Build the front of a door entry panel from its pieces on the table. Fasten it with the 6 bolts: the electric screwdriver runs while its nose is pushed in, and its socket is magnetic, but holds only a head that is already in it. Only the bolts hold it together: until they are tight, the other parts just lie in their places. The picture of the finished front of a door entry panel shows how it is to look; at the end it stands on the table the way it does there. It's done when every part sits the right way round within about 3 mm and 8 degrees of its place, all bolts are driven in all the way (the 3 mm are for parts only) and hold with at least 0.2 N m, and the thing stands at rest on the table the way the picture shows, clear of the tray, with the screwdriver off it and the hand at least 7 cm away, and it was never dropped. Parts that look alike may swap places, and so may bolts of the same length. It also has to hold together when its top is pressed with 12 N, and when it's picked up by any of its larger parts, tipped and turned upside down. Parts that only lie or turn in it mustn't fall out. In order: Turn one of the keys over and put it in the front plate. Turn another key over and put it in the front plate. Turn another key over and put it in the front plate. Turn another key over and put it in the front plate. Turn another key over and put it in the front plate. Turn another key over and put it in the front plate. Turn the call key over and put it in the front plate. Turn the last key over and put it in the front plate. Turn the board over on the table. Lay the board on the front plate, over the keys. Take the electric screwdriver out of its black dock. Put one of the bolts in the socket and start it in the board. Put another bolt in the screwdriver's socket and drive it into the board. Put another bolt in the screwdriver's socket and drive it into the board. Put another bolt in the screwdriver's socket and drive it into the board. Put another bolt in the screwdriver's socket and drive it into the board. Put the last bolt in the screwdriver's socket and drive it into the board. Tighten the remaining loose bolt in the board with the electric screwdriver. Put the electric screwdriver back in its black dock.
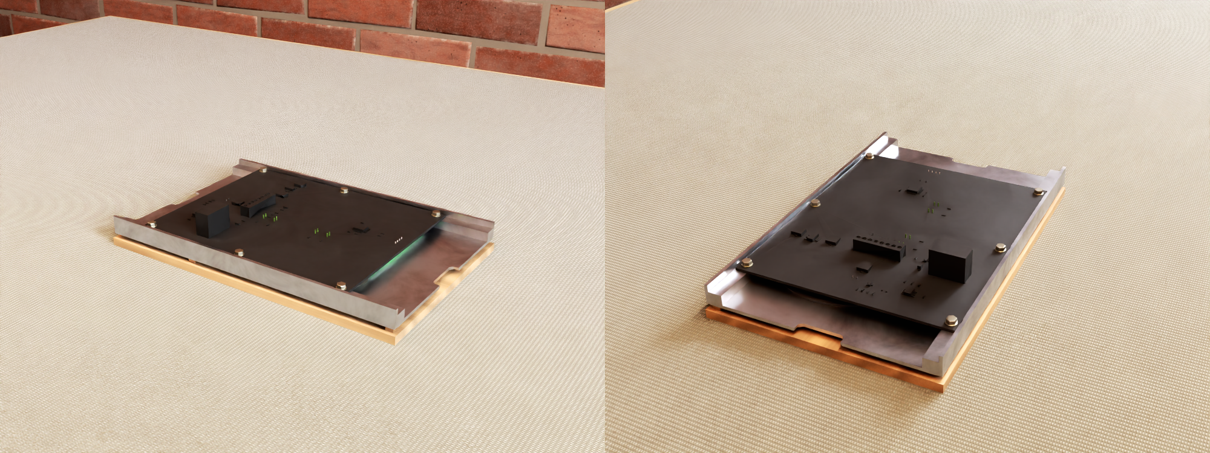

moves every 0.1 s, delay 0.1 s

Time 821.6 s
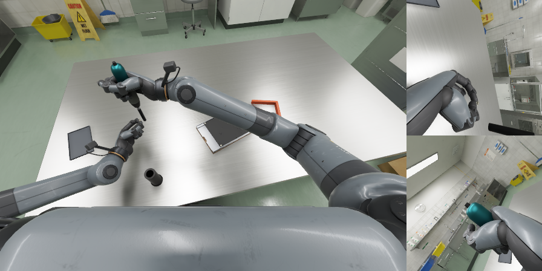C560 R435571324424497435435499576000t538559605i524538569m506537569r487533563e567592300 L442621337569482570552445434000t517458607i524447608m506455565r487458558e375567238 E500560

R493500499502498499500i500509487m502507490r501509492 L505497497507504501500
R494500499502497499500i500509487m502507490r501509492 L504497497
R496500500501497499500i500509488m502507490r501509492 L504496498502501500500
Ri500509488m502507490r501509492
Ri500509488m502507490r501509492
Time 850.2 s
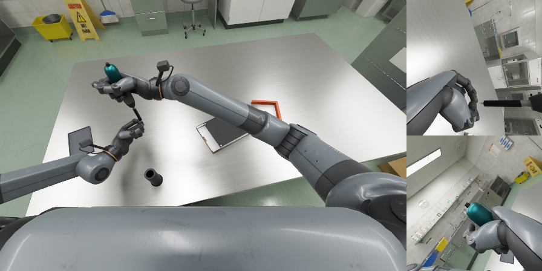C560 R432572323427498432432499573000t538559605i524538569m506537569r487533563e564593300 L444620335584485552539451422000t517458607i524448608m506456570r487460563e373559241 E500560

Ri500509488m502507490r501509492
Ri500509488m502507491r501509492
Ri500509488m502507491r501509492
Ri500509487m502507490r501509492
Ri500509487m502507490r501509492
Ri500509488m502507490r501509492
Ri500509488m502507490r501509492
Ri500509488m502507491r501509492
Ri500509487m502507491r501509492
Ri500509487m502507490r501509492
Ri500509488m502507490r501509492
Ri500509488m502507490r501509492
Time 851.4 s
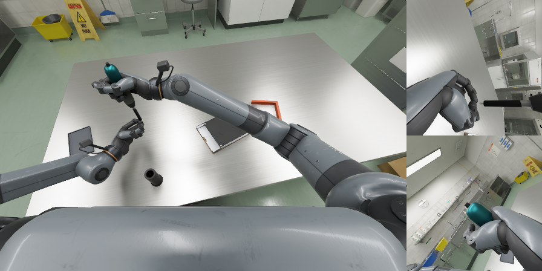C560 R432572323427498432432499573000t538559605i524538569m506537569r487533563e564593300 L444620335584485552539451422000t517458607i524448608m506456570r487460563e373559241 E500560

Ri500509488m502507491r501509492
Ri500509487m502507491r501509492
Ri500509487m502507490r501509492
Ri500509488m502507490r501509493
Ri500509488m502507490r501509493
Ri500509488m502507490r501509492
Ri500509487m502507490r501509492
Ri500509487m502507490r501509492
Ri500509488m502507490r501509492
Ri500509488m502507491r501509492
Ri500509488m502507491r501509492
Ri500509487m502507490r501509492
Ri500509487m502507490r501509492
Ri500509488m502507490r501509492
Ri500509488m502507490r501509492
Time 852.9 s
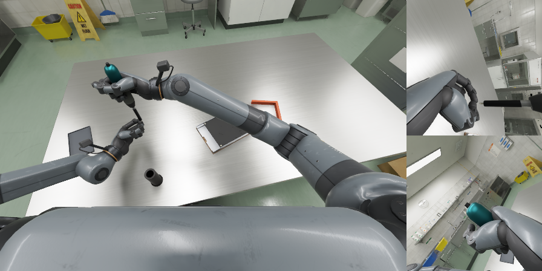C560 R432572323427498432432499573000t538559605i524538569m506537569r487533563e564593300 L444620335584485552539451422000t517458607i524448608m506456570r487460563e373559241 E500560

Ri500509488m502507491r501509492
Ri500509487m502507491r501509492
Ri500509487m502507490r501509492
Ri500509488m502507490r501509492
Ri500509488m502507490r501509492
Ri500509488m502507491r501509492
Ri500509487m502507491r501509492
Ri500509487m502507490r501509492
Ri500509488m502507490r501509492
Ri500509488m502507490r501509492
Ri500509488m502507490r501509492
